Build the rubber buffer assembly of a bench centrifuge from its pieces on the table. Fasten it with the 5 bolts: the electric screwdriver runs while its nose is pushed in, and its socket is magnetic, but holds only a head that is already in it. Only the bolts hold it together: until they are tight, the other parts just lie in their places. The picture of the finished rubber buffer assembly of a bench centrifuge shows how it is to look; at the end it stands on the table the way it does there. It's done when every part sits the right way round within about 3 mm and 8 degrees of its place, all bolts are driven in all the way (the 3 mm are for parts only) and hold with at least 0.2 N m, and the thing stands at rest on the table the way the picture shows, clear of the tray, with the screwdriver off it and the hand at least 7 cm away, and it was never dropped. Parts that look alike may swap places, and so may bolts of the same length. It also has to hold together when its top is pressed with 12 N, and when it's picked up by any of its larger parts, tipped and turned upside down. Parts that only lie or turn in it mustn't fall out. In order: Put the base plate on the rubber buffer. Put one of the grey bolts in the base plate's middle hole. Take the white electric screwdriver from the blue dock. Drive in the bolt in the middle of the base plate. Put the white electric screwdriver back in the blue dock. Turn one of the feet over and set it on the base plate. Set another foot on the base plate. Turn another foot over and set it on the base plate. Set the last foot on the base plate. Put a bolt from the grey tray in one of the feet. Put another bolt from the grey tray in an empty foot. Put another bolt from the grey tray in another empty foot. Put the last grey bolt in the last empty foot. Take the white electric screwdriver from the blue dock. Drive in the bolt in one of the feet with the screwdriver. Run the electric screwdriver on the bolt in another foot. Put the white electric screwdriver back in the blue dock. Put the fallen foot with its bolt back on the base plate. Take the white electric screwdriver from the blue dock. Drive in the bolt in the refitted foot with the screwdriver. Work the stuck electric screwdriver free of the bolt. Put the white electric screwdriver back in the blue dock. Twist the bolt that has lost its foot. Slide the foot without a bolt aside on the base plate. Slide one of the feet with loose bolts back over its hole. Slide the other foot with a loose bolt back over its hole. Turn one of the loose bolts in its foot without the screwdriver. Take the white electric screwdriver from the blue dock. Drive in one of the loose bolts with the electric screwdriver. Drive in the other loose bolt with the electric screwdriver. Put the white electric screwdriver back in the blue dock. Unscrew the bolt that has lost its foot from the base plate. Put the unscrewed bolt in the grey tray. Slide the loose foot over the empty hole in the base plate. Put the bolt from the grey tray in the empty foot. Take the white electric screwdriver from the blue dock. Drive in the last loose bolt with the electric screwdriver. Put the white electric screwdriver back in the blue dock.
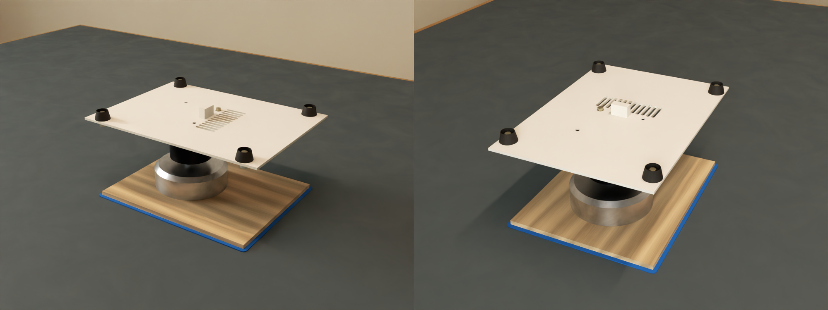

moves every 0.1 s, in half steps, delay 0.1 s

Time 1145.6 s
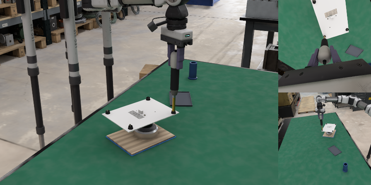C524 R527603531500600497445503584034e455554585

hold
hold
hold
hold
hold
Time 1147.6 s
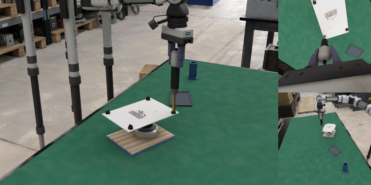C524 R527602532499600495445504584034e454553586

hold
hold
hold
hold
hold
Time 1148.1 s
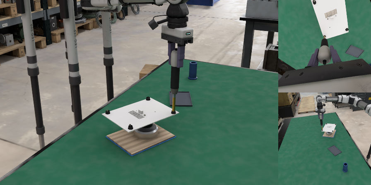C524 R527602532500600495445504584034e454553586

hold
hold
hold
hold
hold
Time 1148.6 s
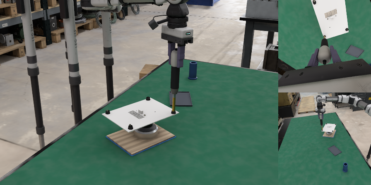C524 R527602532500600495445504584034e454553586

hold
hold
hold
hold
hold
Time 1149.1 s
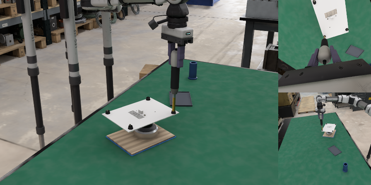C524 R527602532500600495445504584034e454553586

hold
hold
hold
hold
hold
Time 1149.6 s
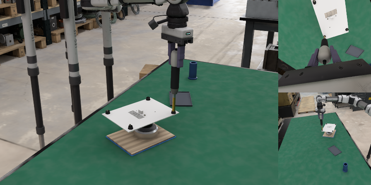C524 R527602532500600495445504584034e454553586

hold
R500500500
R500498500
R500496500
R500494500
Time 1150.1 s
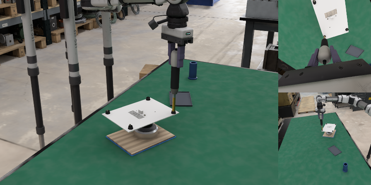C524 R527602532500600495445504584034e454553586

R500492500
hold
R502490501
hold
hold
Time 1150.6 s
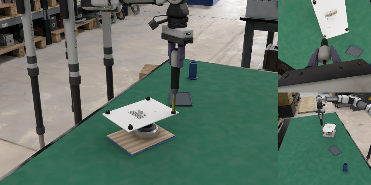C524 R527602532499600495445504584034e454553586

hold
hold
hold
hold
hold
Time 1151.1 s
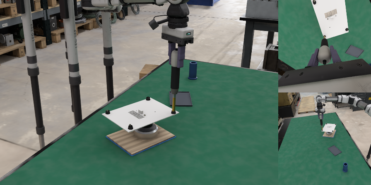C524 R527602532499600495445503584034e454553586

hold
hold
hold
hold
hold
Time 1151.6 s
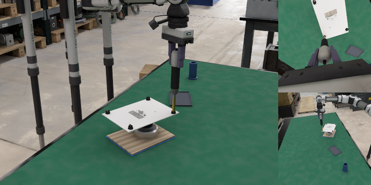C524 R527602532499600495445503584034e454553586

hold
hold
hold
hold
hold
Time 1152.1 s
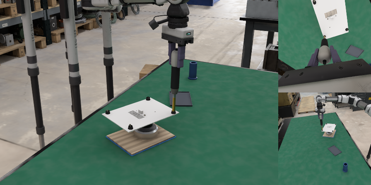C524 R527602532499600495445503584034e454553586

hold
hold
hold
hold
hold
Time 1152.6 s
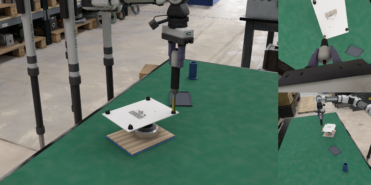C524 R527602532499600495445503584034e454553586

hold
hold
hold
hold
hold
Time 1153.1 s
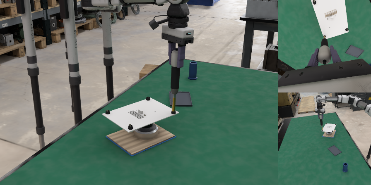C524 R527602532499600495445503584034e454553586

hold
hold
hold
hold
hold
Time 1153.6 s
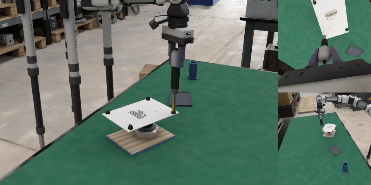C524 R527602532499600495445503584034e454553586

hold
hold
hold
hold
hold
